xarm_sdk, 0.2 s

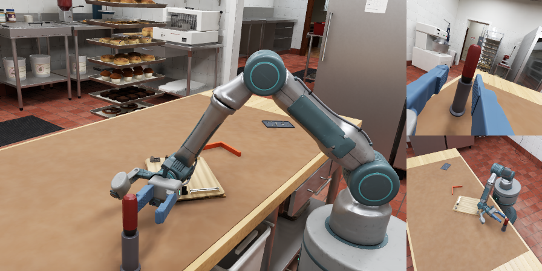R 438 487 124, -29 96 1, 96 29 0, 52. Base. Camera -102 1007 609, 53 -77 -36, -81 -59 7
arm.set_servo_cartesian([438.0, 486.5, 124.5, -5.3, -89.5, -68.2])
arm.set_gripper_position(492)
base.move(0.0, 0.0, 0.0)

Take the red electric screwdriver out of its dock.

arm.set_servo_cartesian([438.2, 486.4, 124.8, -9.5, -89.6, -64.0])
